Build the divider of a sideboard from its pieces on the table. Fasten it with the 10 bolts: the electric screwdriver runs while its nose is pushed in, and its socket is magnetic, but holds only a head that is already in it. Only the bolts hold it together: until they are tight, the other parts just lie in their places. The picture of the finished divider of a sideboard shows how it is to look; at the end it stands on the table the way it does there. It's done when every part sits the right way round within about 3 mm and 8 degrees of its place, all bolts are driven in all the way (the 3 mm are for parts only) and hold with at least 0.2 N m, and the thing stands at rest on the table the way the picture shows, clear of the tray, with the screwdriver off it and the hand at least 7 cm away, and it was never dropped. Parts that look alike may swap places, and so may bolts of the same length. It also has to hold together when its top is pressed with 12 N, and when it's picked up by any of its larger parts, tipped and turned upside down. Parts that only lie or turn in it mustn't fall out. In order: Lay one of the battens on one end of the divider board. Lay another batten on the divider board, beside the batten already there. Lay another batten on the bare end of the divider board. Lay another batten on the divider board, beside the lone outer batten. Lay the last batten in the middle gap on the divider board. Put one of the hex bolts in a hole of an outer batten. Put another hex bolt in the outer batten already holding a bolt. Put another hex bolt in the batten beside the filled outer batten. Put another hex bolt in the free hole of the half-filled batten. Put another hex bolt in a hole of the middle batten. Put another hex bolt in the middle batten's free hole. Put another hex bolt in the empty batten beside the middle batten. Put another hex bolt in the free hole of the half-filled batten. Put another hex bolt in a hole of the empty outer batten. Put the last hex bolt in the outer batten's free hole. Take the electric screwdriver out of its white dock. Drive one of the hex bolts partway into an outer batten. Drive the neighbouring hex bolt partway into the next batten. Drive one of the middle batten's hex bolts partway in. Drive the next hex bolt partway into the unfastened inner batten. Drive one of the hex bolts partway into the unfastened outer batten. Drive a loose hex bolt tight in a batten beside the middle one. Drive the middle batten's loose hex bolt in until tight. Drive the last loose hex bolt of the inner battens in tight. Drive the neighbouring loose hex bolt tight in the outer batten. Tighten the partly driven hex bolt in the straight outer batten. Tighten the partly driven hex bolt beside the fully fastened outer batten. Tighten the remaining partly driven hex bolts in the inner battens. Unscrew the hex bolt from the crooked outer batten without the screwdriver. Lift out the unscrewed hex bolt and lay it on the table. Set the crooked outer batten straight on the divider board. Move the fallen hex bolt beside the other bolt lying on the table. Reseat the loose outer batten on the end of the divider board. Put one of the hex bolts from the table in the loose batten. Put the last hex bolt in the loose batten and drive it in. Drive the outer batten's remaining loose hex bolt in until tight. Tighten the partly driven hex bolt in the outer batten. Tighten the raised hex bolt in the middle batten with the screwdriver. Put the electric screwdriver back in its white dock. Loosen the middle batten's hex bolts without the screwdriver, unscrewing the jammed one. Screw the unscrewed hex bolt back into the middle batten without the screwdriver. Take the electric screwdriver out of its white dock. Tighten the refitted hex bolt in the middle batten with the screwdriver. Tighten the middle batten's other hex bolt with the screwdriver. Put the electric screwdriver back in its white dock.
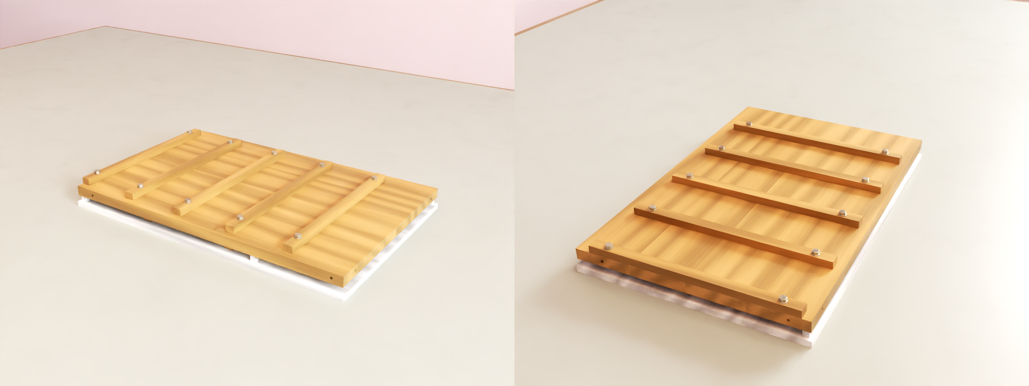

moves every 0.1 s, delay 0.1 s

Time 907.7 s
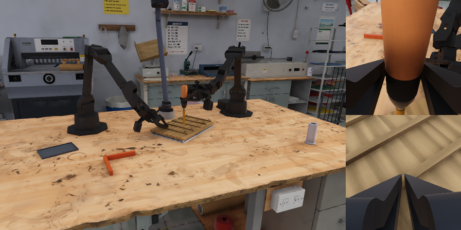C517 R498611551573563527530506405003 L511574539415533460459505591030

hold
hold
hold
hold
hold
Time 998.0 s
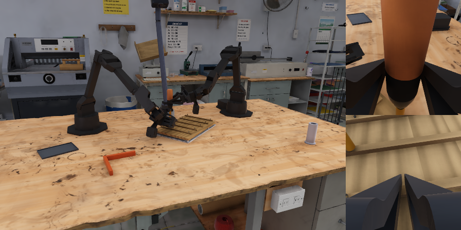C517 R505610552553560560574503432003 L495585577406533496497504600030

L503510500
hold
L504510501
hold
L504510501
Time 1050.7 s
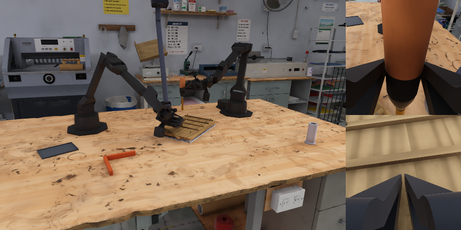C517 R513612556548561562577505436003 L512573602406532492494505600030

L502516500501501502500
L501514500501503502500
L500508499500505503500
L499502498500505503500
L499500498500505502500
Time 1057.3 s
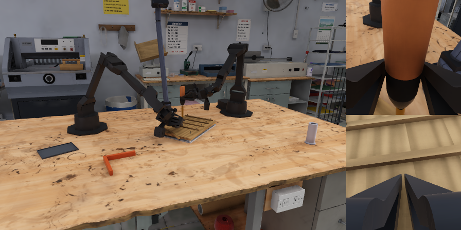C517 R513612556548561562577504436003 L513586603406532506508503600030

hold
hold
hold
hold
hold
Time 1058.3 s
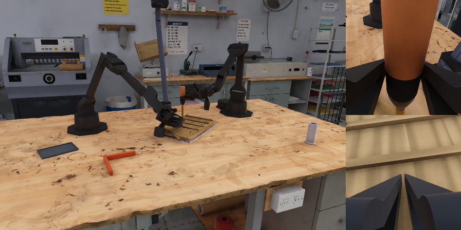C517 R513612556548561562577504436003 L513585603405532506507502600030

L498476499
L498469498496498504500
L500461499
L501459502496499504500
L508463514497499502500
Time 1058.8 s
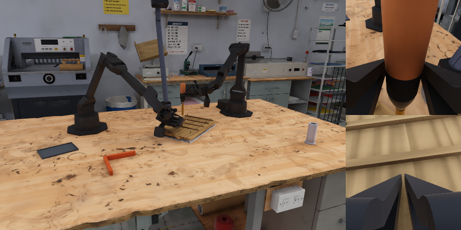C517 R513612556548561562577504436003 L513580603405532504505503600030

L515469527497498502500
L519477534497498502500
L519484535498498502500
L514488524
L509490514498499503500
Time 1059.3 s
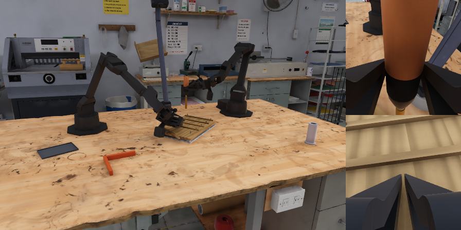C517 R513612556548561562577504436003 L519574613405532501503504600030

hold
hold
hold
hold
hold
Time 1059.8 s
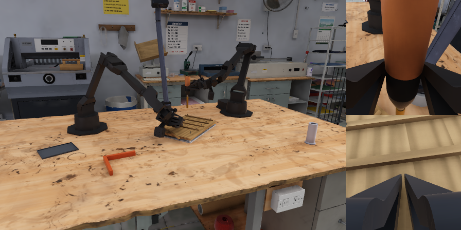C517 R513612556548561562577504436003 L521574615405532501502505600030

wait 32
R497507499
hold
L499491500
L500498500500500502500
L500505500
L501512500501501502500
L501514499502502502500
L500510498501504502500
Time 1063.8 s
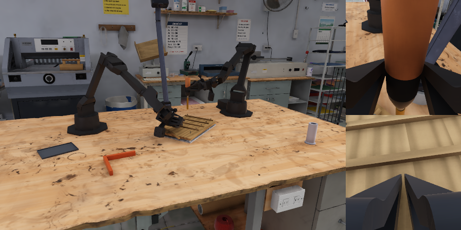C517 R513612556548561562577504436003 L521576616405532501503505600030

L499505498501505502500
L498501498500505502500
L498498498500504502500
L497495498499503502500
hold
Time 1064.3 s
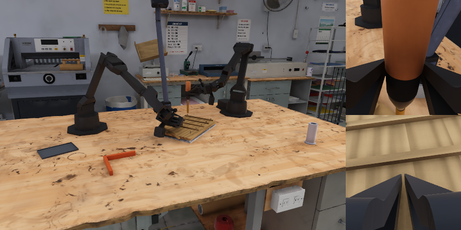C517 R513612556548561562577504436003 L522581616405532507509503600030

hold
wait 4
L497493497
L497495497499502502500
L497497497499503502500
L498499497499504502500
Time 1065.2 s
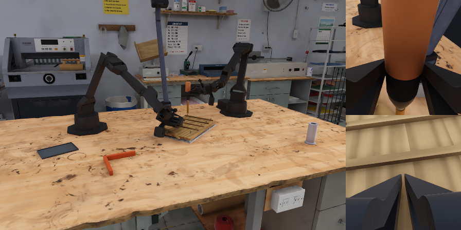C517 R513612556548561562577504436003 L522582616406532510511503599030

L498499497498504503500
L498499497499504502500
L499503498
L500506499500501499500
L500508500500500497500
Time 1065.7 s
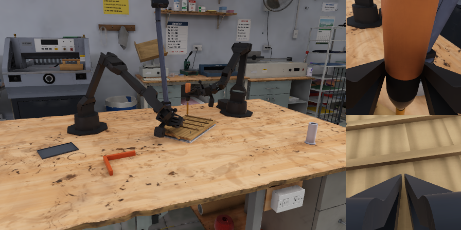C517 R513612556548561562577504436003 L522583616406531514515502599030

L501509501
hold
hold
L502507501
hold
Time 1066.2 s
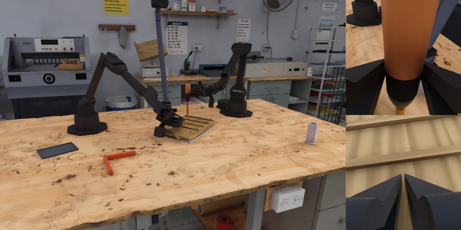C517 R513612556548561562577504436003 L521584616406532514515501599030

hold
hold
hold
L502507501
L502508501
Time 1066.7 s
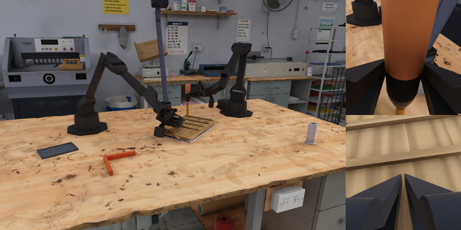C517 R513612556548561562577504436003 L521585616406532514515502599030

L502509501500500497500
hold
hold
hold
hold
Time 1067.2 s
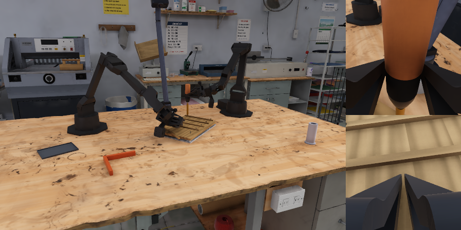C517 R513612556548561562577504436003 L521585616406532514515502599030

L503508501
hold
hold
L503509501
hold
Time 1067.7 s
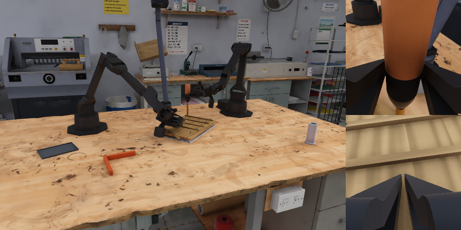C517 R513612556548561562577504436003 L521585616406532514515502599030

hold
hold
hold
hold
hold
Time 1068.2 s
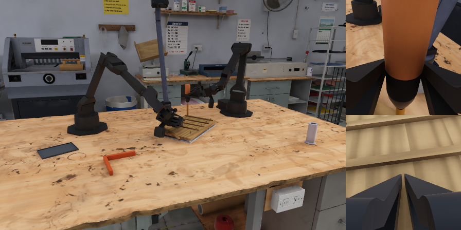C517 R513612556548561562577504436003 L521585616406532514515502599030

hold
hold
L503509500
hold
hold
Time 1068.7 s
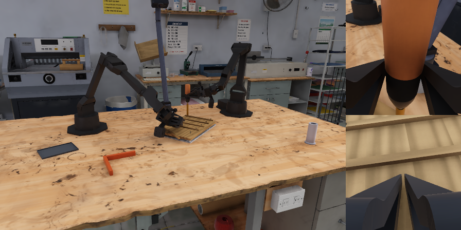C517 R513612556548561562577504436003 L521585616406532514515502599030

L503508501
hold
L503508501
hold
hold
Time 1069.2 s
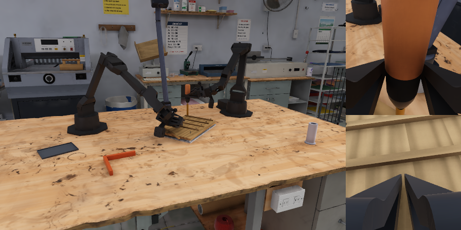C517 R513612556548561562577504436003 L521585616406532514515502599030

L503509501
hold
hold
hold
hold
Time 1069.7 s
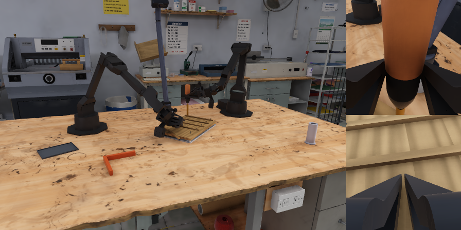C517 R513612556548561562577504436003 L521586616406532514515502599030

hold
hold
hold
hold
hold
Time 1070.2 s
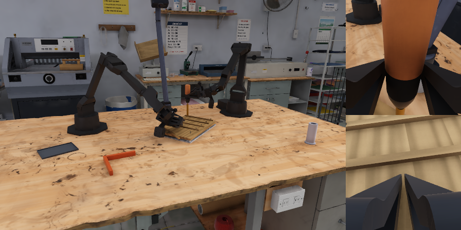C517 R513612556548561562577504436003 L521586616406532513515502599030

hold
hold
hold
hold
hold
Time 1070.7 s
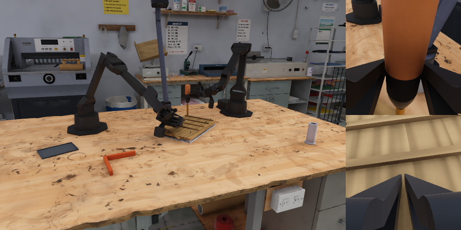C517 R513612556548561562577504436003 L521586616406532513515502599030

L501501500499500499500
L500492500499500502500
L499487500498499503500
L499485500
L498481500496499503500
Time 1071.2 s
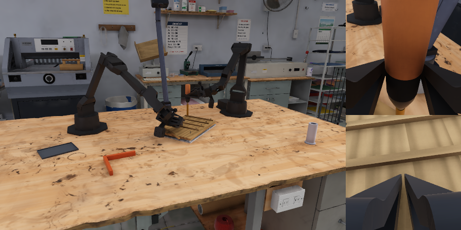C517 R513612556548561562577504436003 L521585616406532513514501599030

L498474499
L500467496497498504500
L502464492496497503500
L512468485496493502500
L526474477497487501500
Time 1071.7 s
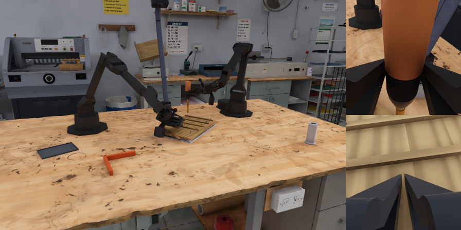C517 R513612556548561562577504436003 L522580616406532511513502599030

L539481469497481501500
L549487464498477501500
L552489462498474501500
L553490460498473501500
L549491464498475501500
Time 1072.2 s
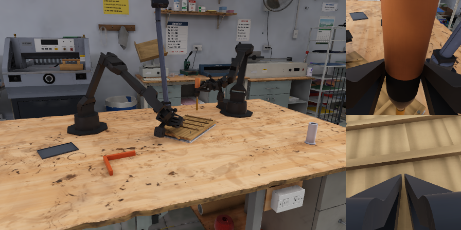C517 R513612556548561562577504436003 L536575604406533488488503599030

L543492469498479501500
L531496478499485501500
L518499487499491501500
L507500494
L502497497499498501500
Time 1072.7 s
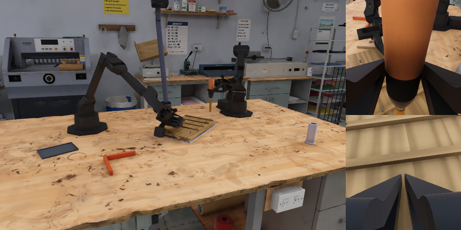C517 R513612556548561562577504436003 L552575593413533463462503592030

hold
L500496498
hold
hold
hold
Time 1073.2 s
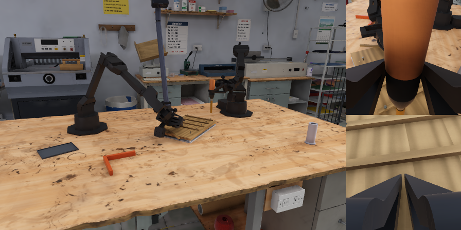C517 R513612556548561562577504436003 L553575593414534462461503592030

hold
hold
hold
hold
hold
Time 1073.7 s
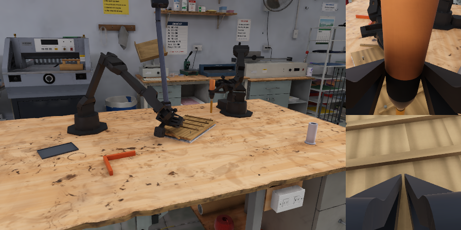C517 R513612556548561562577504436003 L553576593414534462461503592030

hold
hold
hold
hold
hold
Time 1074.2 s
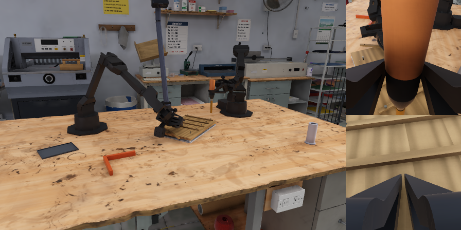C517 R513612556548561562577504436003 L553576593414534462461503592030

hold
hold
hold
hold
hold
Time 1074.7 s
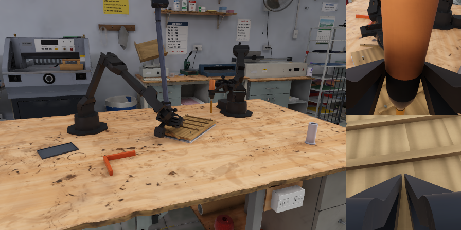C517 R513612556548561562577504436003 L553576593414534462461503592030

hold
hold
hold
hold
hold
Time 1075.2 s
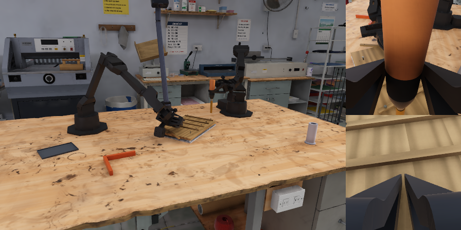C517 R513612556548561562577504436003 L553576593414534462461503592030

hold
hold
hold
hold
hold
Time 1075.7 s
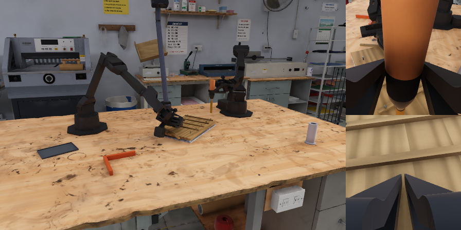C517 R513612556548561562577504436003 L553576593414534462461503592030

hold
hold
hold
hold
hold
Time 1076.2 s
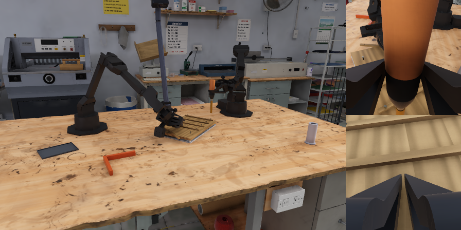C517 R513612556548561562577504436003 L553576593414534462461503592030

hold
hold
hold
hold
hold
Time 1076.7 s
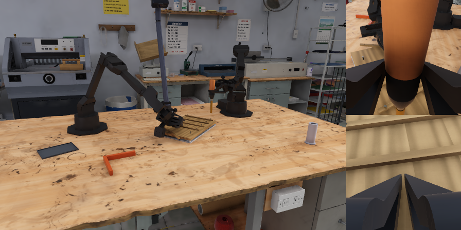C517 R513612556548561562577504436003 L553576593414534462461503592030

hold
hold
hold
hold
hold
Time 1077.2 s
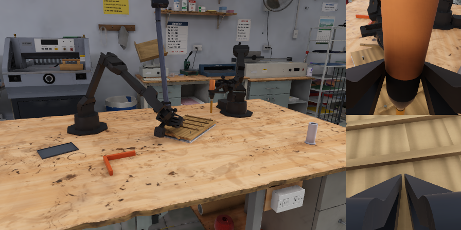C517 R513612556548561562577504436003 L553576593414534462461503592030

hold
hold
hold
hold
hold
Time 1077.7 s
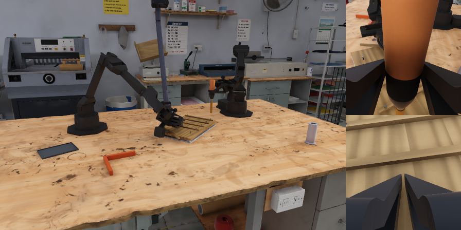C517 R513612556548561562577504436003 L553576593414534462461503592030

hold
hold
hold
hold
hold
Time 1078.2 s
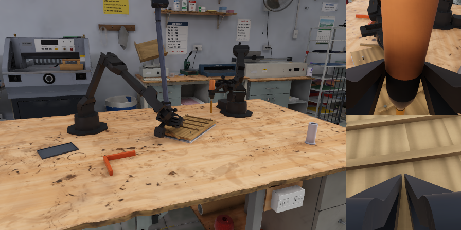C517 R513612556548561562577504436003 L553576593414534462461503592030

hold
hold
hold
hold
hold
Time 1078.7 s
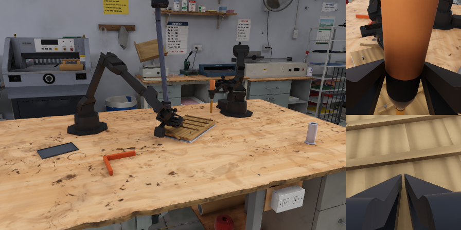C517 R513612556548561562577504436003 L553576593414534462461503592030

hold
hold
hold
hold
hold
